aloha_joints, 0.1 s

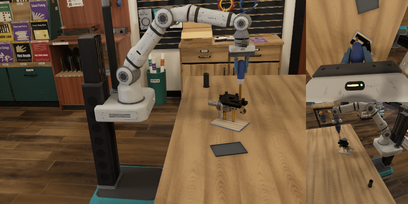R joints 15 34 66 -1 79 -112, 665 -168 322, 0 -1 -100, -99 -12 0, 34. Torso joints 455. Base. Camera 529 -1617 758, -19 91 -38, 98 18 -7
[0.267, 0.596, 1.155, -0.014, 1.386, -1.951, 0.31, 0.455, 0.000, 0.000, 0.000]

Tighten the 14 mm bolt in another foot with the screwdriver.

[0.268, 0.599, 1.156, -0.014, 1.382, -1.952, 0.00, 0.455, 0.000, 0.000, 0.000]
